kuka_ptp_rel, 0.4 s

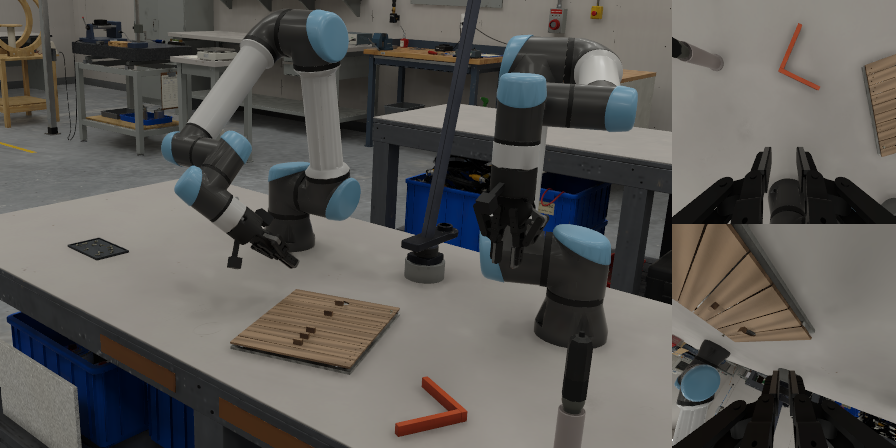R joints 4 11 120 90 58 1, 354 -136 100, -60 47 -64, -29 -88 -38, 10. L joints -25 -25 120 96 90 -25, 399 432 270, 1 1 -100, 0 -100 -1, 28. Camera 1555 1042 698, -72 -62 -29, -66 75 3

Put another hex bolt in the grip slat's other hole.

R: PTP_REL {A1 -12.20, A2 -6.32, A3 4.47, A4 2.87, A5 6.29, A6 -11.55}
